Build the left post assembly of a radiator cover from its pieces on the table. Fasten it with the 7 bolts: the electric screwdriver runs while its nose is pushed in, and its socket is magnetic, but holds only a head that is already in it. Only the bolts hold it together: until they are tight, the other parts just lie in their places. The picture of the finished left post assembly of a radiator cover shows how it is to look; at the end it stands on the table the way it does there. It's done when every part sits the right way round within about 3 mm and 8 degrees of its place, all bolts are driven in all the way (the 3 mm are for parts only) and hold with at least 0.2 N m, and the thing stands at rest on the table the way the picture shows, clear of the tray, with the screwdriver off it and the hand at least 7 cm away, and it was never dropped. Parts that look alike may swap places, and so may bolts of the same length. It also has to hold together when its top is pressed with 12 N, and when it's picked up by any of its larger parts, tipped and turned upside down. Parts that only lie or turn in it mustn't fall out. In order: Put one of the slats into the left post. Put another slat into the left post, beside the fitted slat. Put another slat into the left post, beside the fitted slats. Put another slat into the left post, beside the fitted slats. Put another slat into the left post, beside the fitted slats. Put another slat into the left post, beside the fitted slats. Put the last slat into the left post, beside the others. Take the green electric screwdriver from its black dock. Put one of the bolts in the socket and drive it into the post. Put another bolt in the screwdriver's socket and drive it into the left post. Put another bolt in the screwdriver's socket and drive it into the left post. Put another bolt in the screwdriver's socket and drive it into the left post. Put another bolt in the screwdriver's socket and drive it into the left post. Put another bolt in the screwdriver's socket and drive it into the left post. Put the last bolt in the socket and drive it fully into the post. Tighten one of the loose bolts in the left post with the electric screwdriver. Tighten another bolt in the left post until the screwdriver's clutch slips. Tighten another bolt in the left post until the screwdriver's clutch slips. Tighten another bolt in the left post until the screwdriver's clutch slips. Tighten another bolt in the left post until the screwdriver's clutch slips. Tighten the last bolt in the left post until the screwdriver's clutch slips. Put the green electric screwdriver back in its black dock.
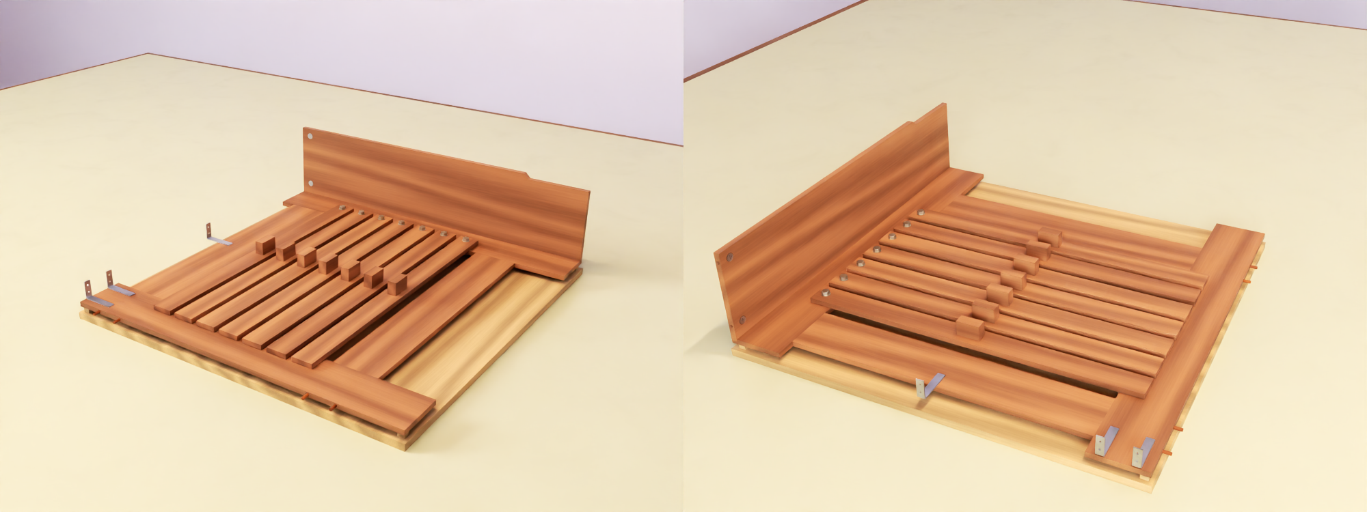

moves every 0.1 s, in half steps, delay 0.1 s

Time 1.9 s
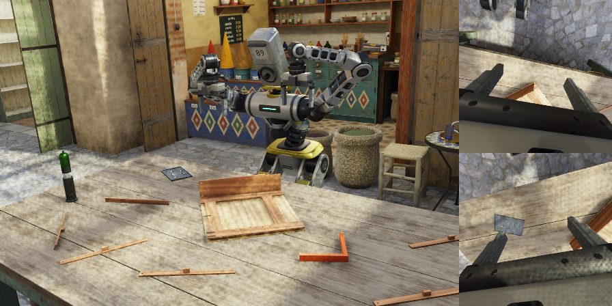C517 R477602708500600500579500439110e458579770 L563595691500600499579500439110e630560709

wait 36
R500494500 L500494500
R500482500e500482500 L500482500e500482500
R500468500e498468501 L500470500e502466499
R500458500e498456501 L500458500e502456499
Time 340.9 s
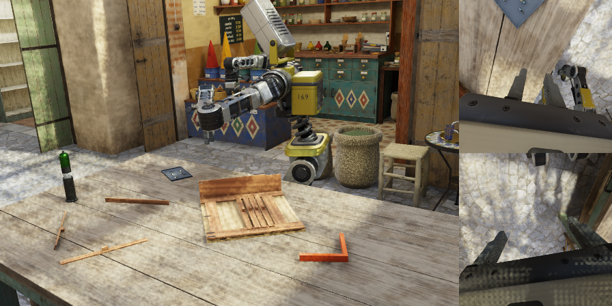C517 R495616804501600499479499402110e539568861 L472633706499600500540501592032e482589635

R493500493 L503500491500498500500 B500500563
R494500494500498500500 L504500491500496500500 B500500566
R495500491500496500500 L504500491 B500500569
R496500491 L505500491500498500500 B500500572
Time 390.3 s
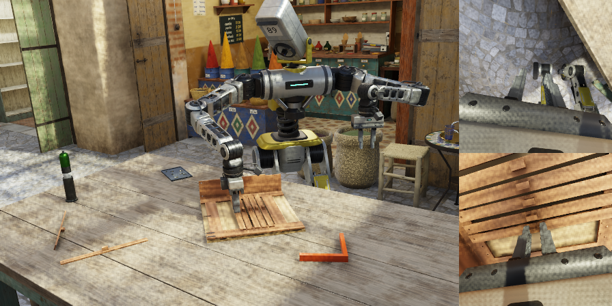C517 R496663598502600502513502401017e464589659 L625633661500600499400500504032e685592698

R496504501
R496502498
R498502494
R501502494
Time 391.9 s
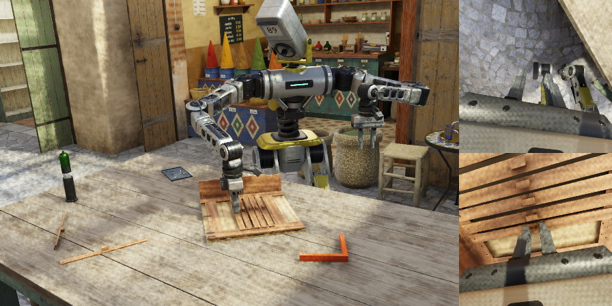C517 R496663598502600503514503401017e464589659 L625633661500600499400500504032e685592698

hold
hold
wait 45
R502498496500500500515
R502488496
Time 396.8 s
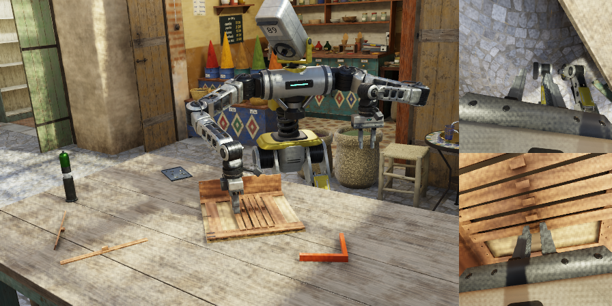C517 R496663598501600503514503401017e464589659 L625633661500600499400500504032e685592698

R503470497
R504446502
R514438520
R529446551497500500500e468470524
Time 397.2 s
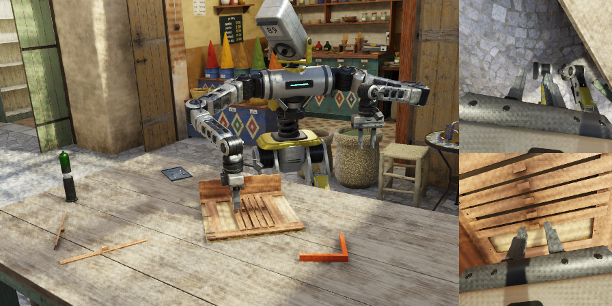C517 R497655598502600503514503401032e462586660 L625633661500600499400500504032e685592698

R542458575
R545464582
R547468581
R545470579500500500500
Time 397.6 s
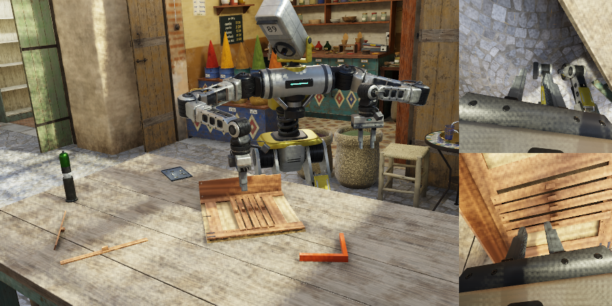C517 R505646612501600502514501401032e456582665 L625633661500600499400500504032e685591699

R547470581498500501500
R549470581
R551468580
R550466576
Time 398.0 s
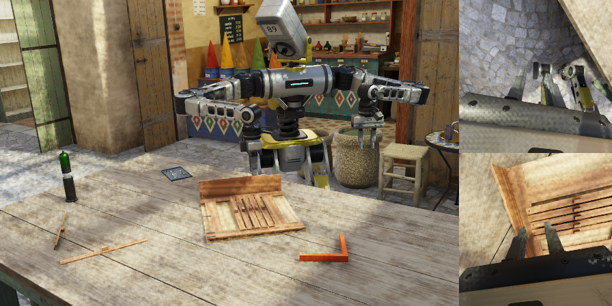C517 R516638632501600500514500401032e454580668 L625633661500600499400500504032e685591699

R545470567500500500500e511486485
R536478556
R523484540
R511492519501500502500
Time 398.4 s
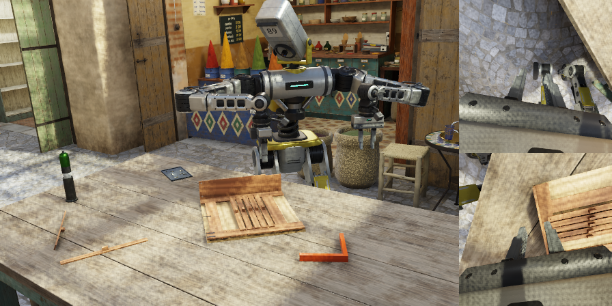C517 R524633645500600500514500401032e455578666 L625634661500600499400500504032e685593698

hold
hold
hold
hold
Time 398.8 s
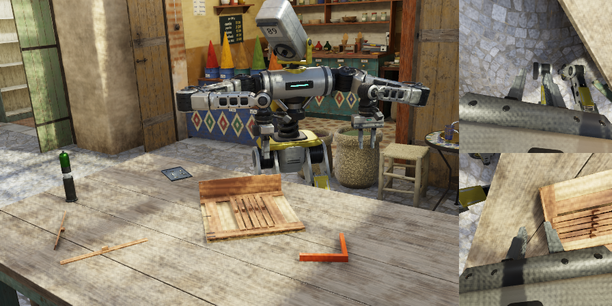C517 R526632647500600500514500401032e456577665 L625633661500600499400500504032e685592698

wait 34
B500500502
R504500499 L505500503500498500500 B500500512
R518500493500494500500 L515500511500494500500 B500500528
R534500488500490500500 L526500523500490500500 B500500545
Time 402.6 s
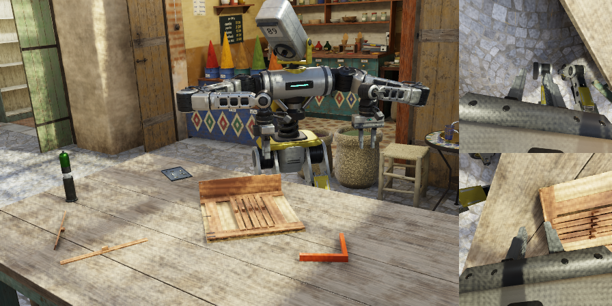C517 R527632646500600500515500401032e457577663 L626633662500600499400500502032e686592701

R541500488500488500500 L530500530500488500500 B500500556
R536500492500488500500 L524500527500490500500 B500500558
R519500497 L512500516500494500500 B500500552
R498500501499500498500 L499500498500500500500 B500500539
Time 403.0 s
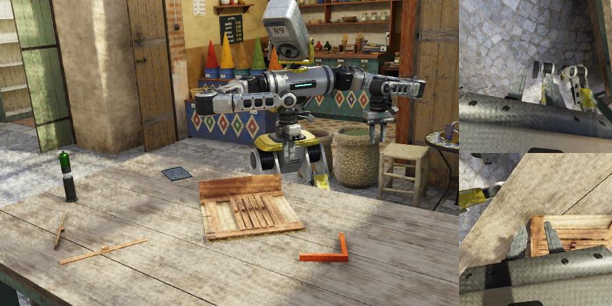C517 R550632640500600500538500408032e478578642 L642633679501600499402500479032e693590729

R478500500499506498500 L486500482500506500500 B500500522
R461500502500512500500 L478500469500512500500
R458500505500512500500 L477500467500512500500
R469500504500510500500 L482500476500510500500
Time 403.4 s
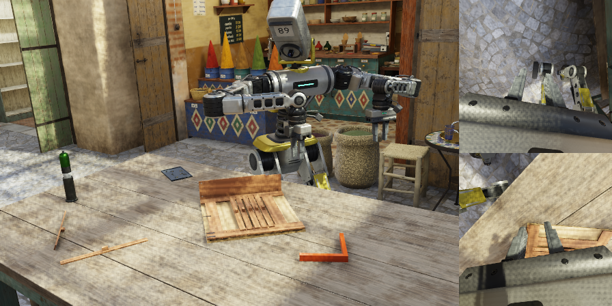C517 R553632640500600500542500409032e481578638 L644633682500600499403500475032e692591735

R484500503 L491500486
L497500493500502500500
hold
hold
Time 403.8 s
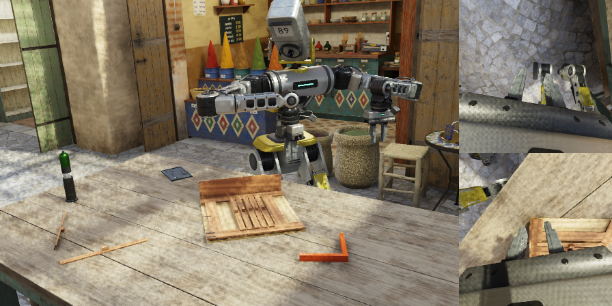C517 R549632641500600500538500407032e477578641 L641633678500600499402500480032e691593729

hold
hold
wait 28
R497502488501508497500
R494504469502518495500
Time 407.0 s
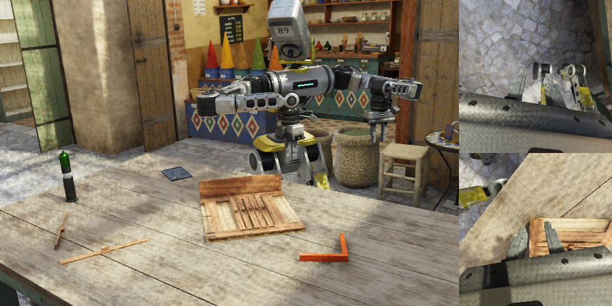C517 R549632640500600500537500407032e477578641 L641633678500600499402500480032e691593729

R490504447503526492500
R487504431502534490500
R483508419500542487500
R482512411501548484500
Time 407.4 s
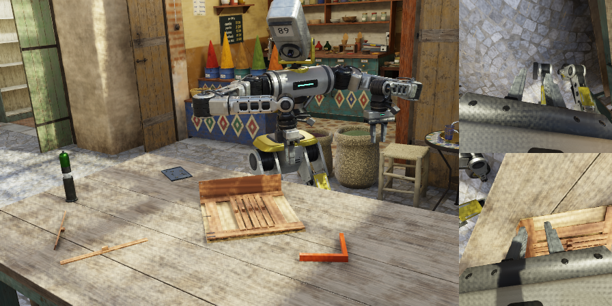C517 R546633628507600501515500401032e473579643 L641633678500600499402500480032e691593729

R482514407499550485500
R480514403498550486500
R477512400495550485500
R476512399495550485500
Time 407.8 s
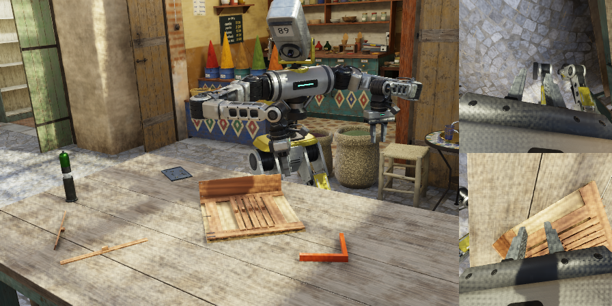C517 R542636607518598496477500403032e470581646 L641633678500600499402500480032e691593729

R478512398493550486500
R480514399490550485500e510502493
R475512401489554486500
R468510402487558486500
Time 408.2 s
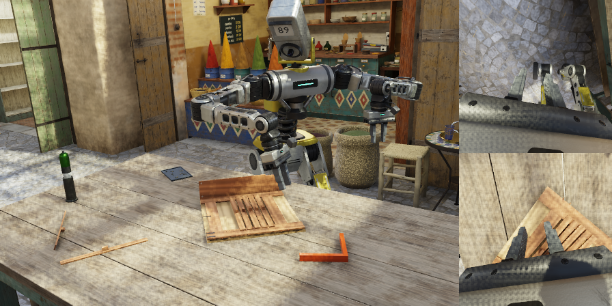C517 R537639584525595483442501419032e471582645 L641633678500600499402500480032e691592729

R454508404485560487500
R440506411481564489505
R425508427480564492500
R416512445481560493500
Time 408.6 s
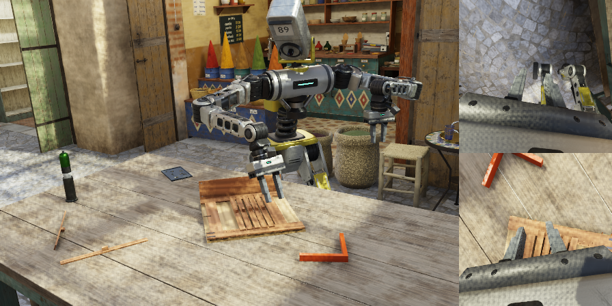C517 R523641563518589458409500459037e472584645 L641634678500600499402500480032e691592729

R408514460482556495500
R401512470482554495500
R399512484483550497500
R400512495485548501504
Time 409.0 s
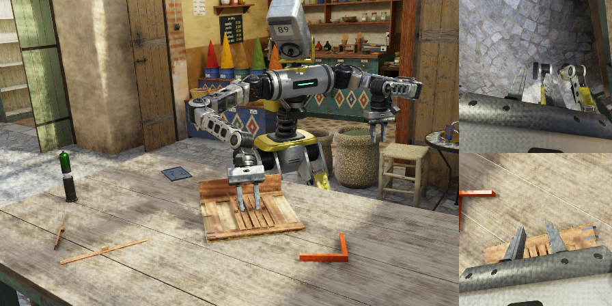C517 R504644556503583444400500495037e468585648 L641633678500600499402500480032e691592729

R402508503486546502500
R402506509486544502500
R399504511487544504500
R394502511487544506504
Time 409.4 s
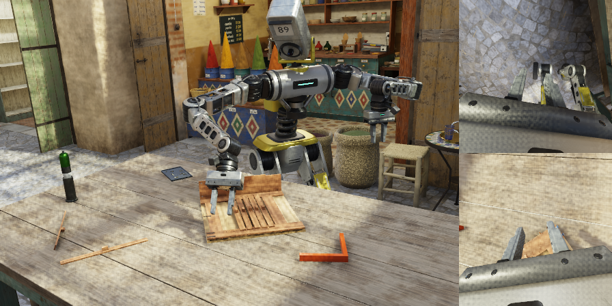C517 R482646557481576438404500529041e462585653 L641633678500600499402500480032e691592729

R392504514487544506500
R396508519488544508500
R394510520489544510500
R391510519489544510504e501500497
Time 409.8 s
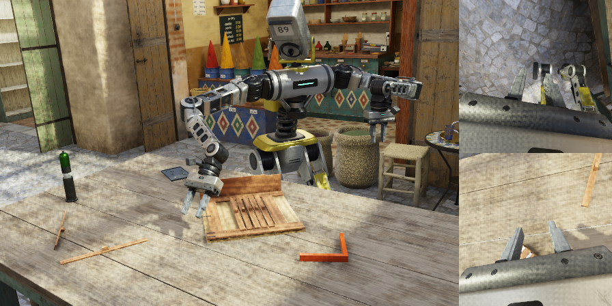C517 R458647561457569442419499559045e459585657 L641633678500600499402500480032e691592729

R391508519491544509500
R396506519491544509500
R408512520492540511500
R421514516494534512500
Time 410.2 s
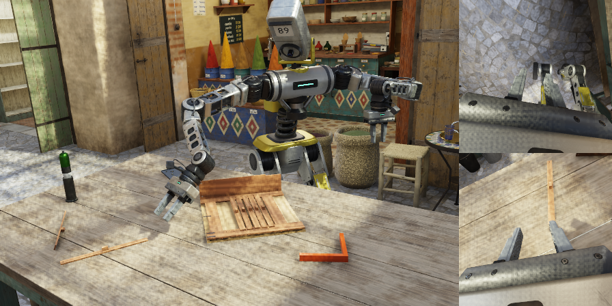C517 R435649565435561455443500582049e461586656 L641633678500600499402500480032e691593729

R449520509497522508500
R478526504499508503504
R496520502500502500500
R500508500500500500497
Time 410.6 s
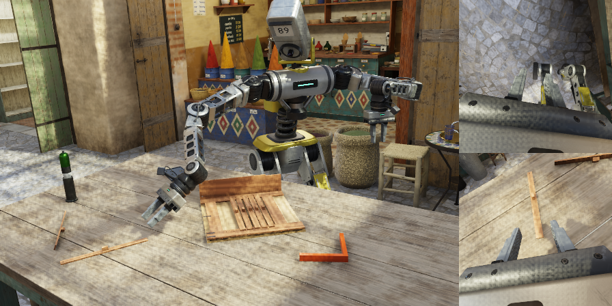C517 R425653567427557463455500589053e465591652 L641633678500600499402500480032e691593729

hold
R500500500
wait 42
R500502500
R488518494
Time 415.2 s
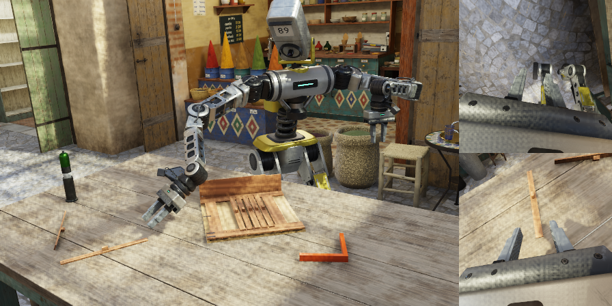C517 R425654567427557463455500589050e465591652 L641633678500600499402500480032e691593729

R475536485500500500503
R472546483
R473544484500500500481
R482536491
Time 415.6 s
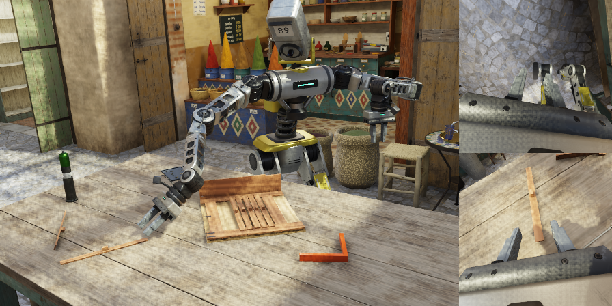C517 R420662564427557463455499589053e475599646 L641633678500600499402500480032e691593729

R494528496
R499518498
hold
hold
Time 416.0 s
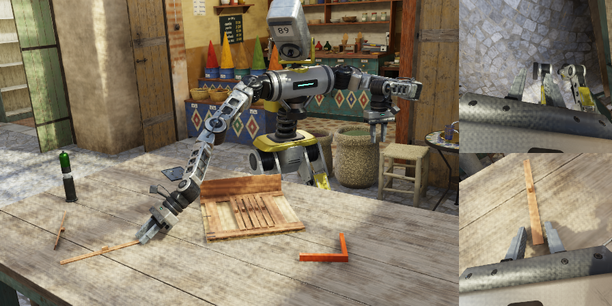C517 R418666563427557463455500589034e481604644 L641633678500600499402500480032e691593729

R502502499500500500492
hold
hold
hold
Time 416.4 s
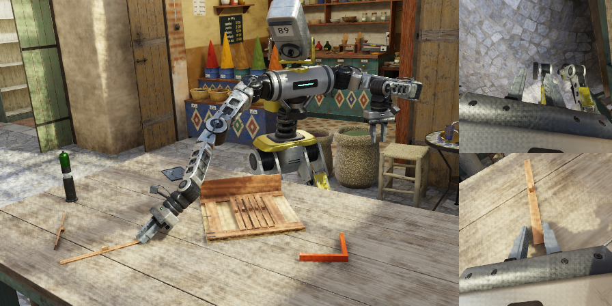C517 R419666563427557463455500589026e481604644 L641634678500600499402500480032e691593729

R499502503502500499496
hold
hold
R500502500500502500497
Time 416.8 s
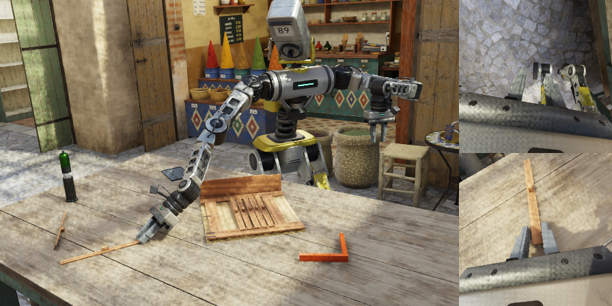C517 R419666563427557463455500589022e480603644 L641633678500600499402500480032e691593729

hold
hold
hold
R499502503500500500497
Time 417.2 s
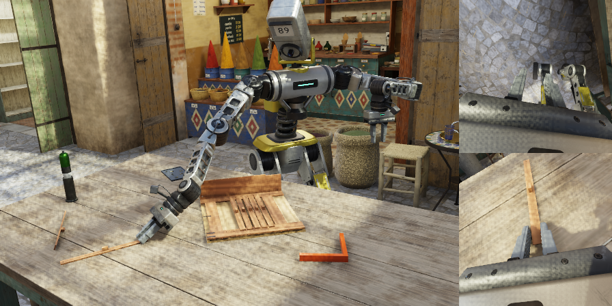C517 R419666563426557464456500590019e482604644 L641633678500600499402500480032e691593729

R499502503500500500507
hold
R498502501502500499500
R498502501502500499504
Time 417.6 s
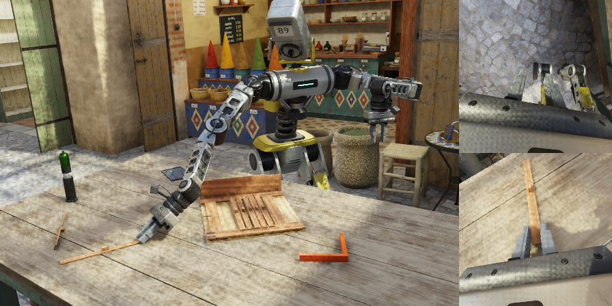C517 R419666563426557463455500589018e481604644 L641633678500600499402500480032e691593729

hold
hold
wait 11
R499502503500502500500
R501504521500512500500
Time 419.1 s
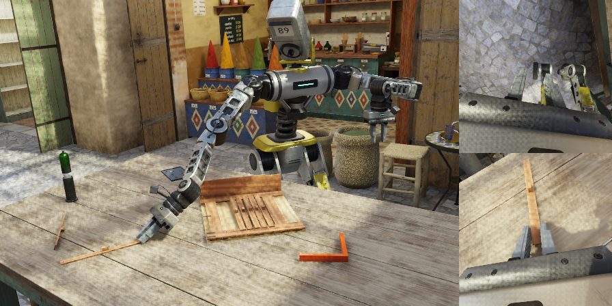C517 R419666563427557463455500589018e481604644 L641633678500600499402500480032e691593729

R508504545500522500500
R513504565502532499500
R516504575502538499500
R516502579501540497500
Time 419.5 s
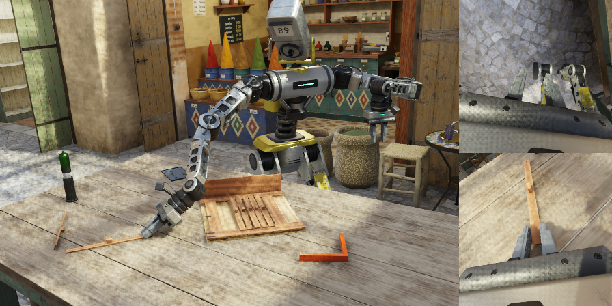C517 R421666573421556477472500596018e474600647 L641633678500600499402500480032e691593729

R515500577500538500500
R511502574502540499500
R511502570502540499500
R515502573502540499500
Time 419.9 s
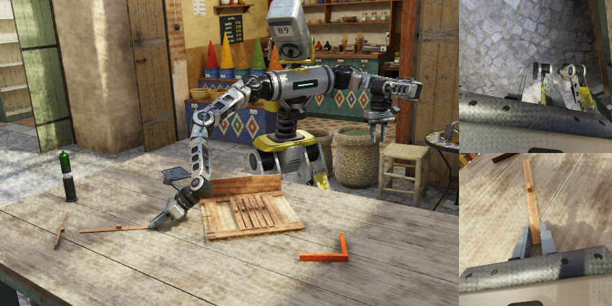C517 R424666591418557503504500600018e469598650 L641634678500600499402500480032e691593729

R516502575501540497500
R517502572502538499500
R516502566502534499500
R511502550500526500500
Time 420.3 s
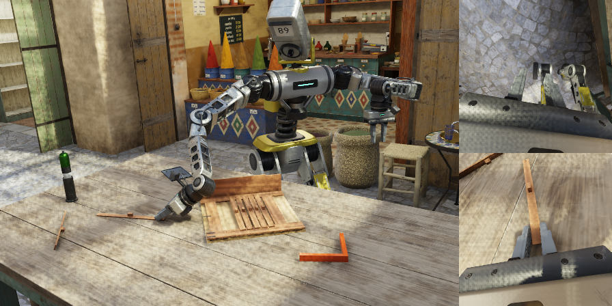C517 R428666604422558524529500596018e467597652 L641633678500600499402500480032e691593729

R507504534500518500500
R505502520502512499500
hold
R498502501500500500500
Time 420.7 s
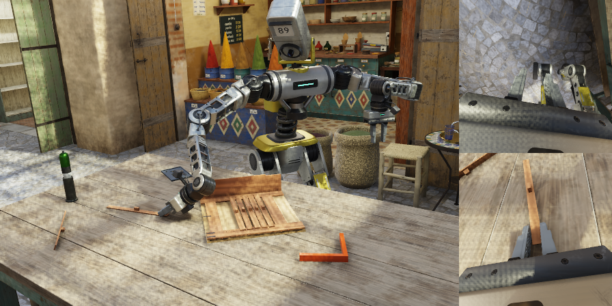C517 R429666611425557533540500592018e465597653 L641633678500600499402500480032e691593729

hold
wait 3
R498502501500500500522
R499498498
R499488498
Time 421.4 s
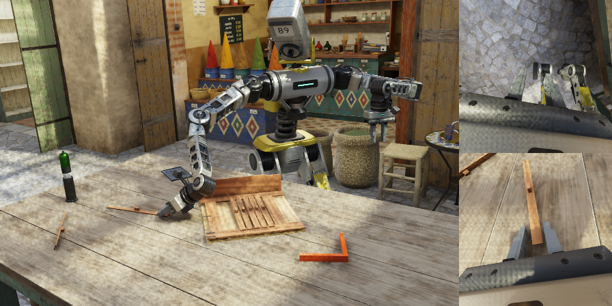C517 R430666611425557533540500592040e465597653 L641633678500600499402500480032e691593729

R499470498
R501456497
R501452497
R500460500
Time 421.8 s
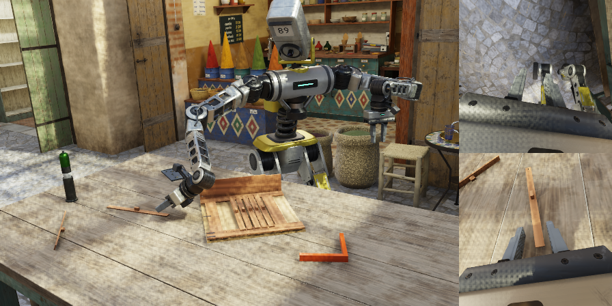C517 R430659610425557533540500592040e463594655 L641633678500600499402500480032e691593729

R500480500
hold
hold
hold
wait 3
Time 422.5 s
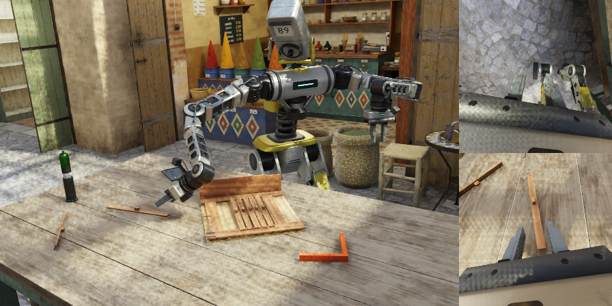C517 R430655610425557533540500592040e461591656 L641633678500600499402500480032e691593729

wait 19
R499496498
R495478494
R487460486499496498500
R475468470496478487500
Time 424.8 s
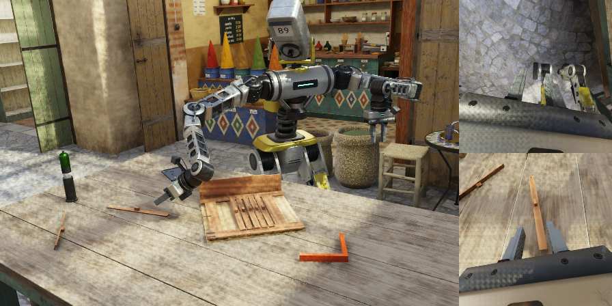C517 R428651609425558532539500592040e460589656 L641633678500600499402500480032e691593729

R464488453492458475500
R453502443493446468500
R449508440496440464500
R448508447499438461500
